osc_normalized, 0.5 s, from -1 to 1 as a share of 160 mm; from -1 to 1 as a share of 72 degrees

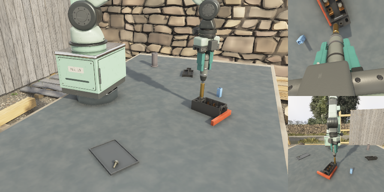R 482 74 181, 0 1 -100, -60 -80 -1, 31. Camera 638 -919 476, -36 84 -40, 92 39 -1

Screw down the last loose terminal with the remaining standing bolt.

[-0.006, -0.001, -0.045, 0.000, 0.000, 0.000, 0.56]
